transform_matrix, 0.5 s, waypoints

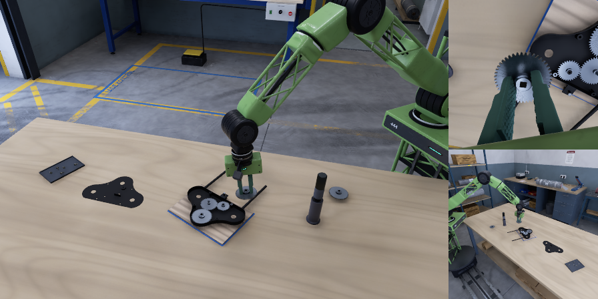R 958 47 125, -8 11 -99, 91 -39 -12, 21. Base. Camera 1393 798 923, -35 -73 -59, -90 43 0
matrix: 0.402 0.913 -0.076 0.958 0.913 -0.392 0.114 0.047 0.074 -0.115 -0.991 0.125; gripper: 0.021
base: 0.000 0.000 0.000

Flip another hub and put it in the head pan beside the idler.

matrix: 0.640 0.767 -0.054 0.991 0.760 -0.620 0.195 0.030 0.116 -0.166 -0.979 0.047; gripper: 0.014
